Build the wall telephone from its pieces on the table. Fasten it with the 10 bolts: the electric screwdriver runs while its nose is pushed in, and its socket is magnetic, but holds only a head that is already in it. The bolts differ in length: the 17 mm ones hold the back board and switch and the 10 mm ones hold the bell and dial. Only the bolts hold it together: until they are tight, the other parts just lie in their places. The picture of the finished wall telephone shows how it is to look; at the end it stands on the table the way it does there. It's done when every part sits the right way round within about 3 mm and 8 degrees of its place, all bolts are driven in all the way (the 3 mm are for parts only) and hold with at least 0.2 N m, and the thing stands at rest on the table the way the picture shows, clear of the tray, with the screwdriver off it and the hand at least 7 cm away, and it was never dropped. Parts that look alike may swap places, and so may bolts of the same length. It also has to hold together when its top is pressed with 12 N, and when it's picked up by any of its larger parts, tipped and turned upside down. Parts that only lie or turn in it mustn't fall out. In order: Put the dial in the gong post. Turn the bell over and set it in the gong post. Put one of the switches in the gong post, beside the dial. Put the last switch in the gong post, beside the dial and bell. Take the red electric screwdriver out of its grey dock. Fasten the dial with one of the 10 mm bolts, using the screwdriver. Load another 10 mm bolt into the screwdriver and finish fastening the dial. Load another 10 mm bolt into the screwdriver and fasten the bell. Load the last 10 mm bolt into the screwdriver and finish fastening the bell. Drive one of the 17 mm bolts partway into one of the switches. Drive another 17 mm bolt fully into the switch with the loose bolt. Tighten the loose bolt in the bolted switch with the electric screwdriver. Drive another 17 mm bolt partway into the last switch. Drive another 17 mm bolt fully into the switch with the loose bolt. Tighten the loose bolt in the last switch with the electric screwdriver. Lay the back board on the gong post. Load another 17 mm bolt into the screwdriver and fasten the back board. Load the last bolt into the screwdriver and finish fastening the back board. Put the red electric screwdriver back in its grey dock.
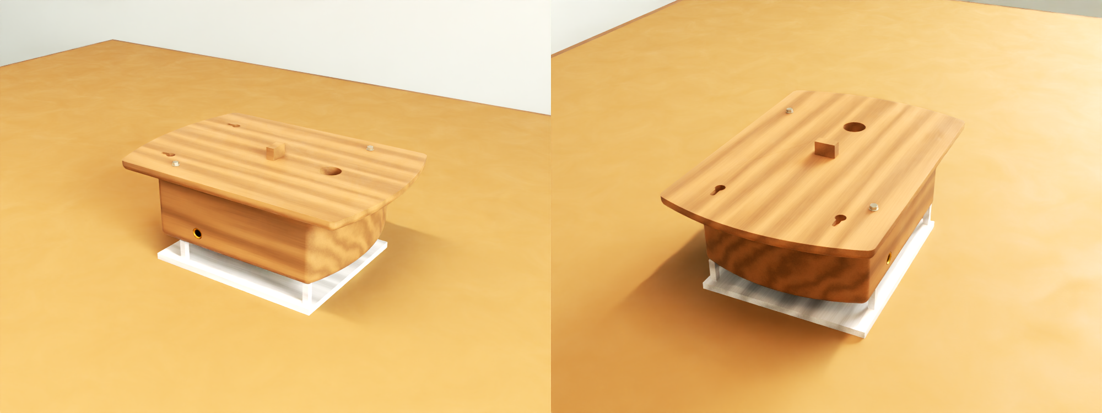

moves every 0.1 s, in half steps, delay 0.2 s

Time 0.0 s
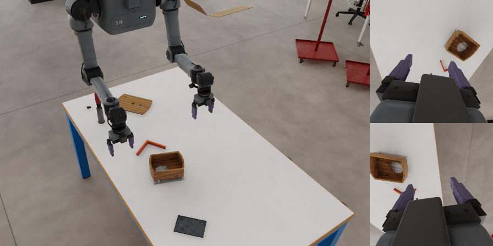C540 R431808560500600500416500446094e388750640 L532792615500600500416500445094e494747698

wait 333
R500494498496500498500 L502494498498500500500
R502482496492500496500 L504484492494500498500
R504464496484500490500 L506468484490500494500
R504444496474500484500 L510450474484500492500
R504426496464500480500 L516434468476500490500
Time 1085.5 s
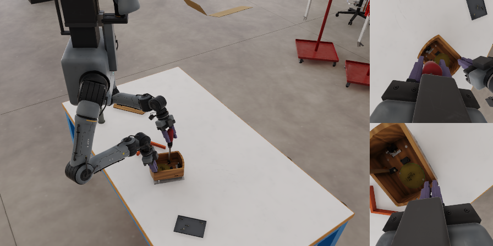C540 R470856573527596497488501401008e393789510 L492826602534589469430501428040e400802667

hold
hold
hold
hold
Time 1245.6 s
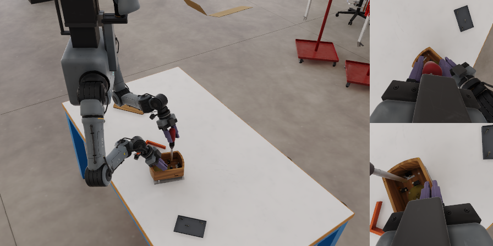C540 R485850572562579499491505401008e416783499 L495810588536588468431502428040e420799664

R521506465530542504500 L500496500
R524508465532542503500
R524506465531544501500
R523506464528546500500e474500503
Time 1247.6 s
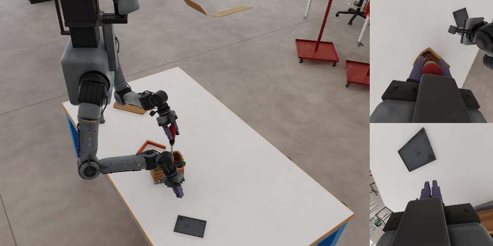C540 R505858527530591472425541552008e403798527 L495808588535588468431502428040e421799664

R508520461510552510500
R509520463511550512500
R508520465511550512500
R508518465513550511500
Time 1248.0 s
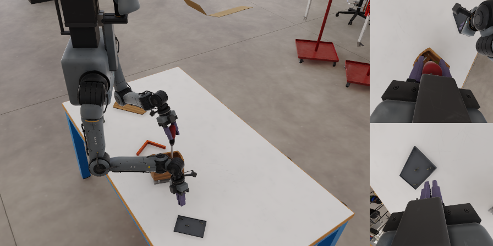C540 R507862519511595472448529580008e415800533 L495808588535588468431502428040e421799664

R506516466513550511500
R506514471514550513500
R506512474516550512500
R506512471515550510500
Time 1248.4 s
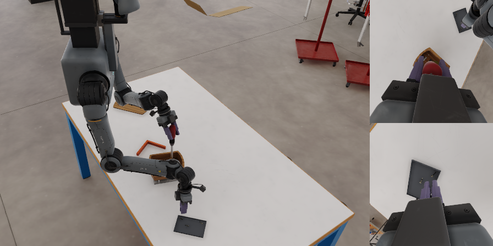C540 R508867511493598482482516597008e429798538 L495808588535588468431502428040e421799664

R506514474515548510500
R505512476513544511500
R505510481509538508500e546478492
R505506485507528505500
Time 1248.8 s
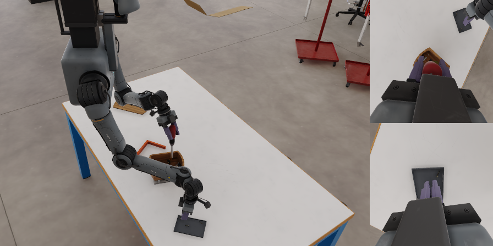C540 R509870506481598499518504598008e444793538 L495808588535588468431502428040e421799664

R502504492506516503500
R501502495503508501500
hold
R500500500
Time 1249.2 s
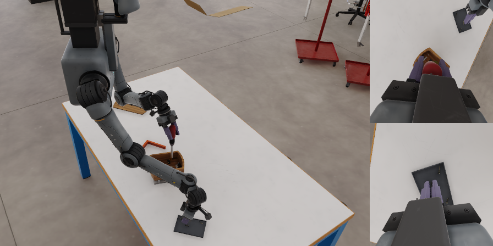C540 R510871503478597509536500593008e449791537 L495808588535588468431502428040e421799664

hold
hold
hold
hold
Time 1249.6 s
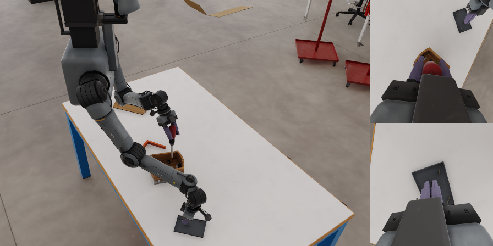C540 R510871503478597509537500593008e449791537 L495808588535588468431502428040e421799664

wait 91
R500506500
R498516501498500501500
R499522503
R499526503500498500500
R499524503
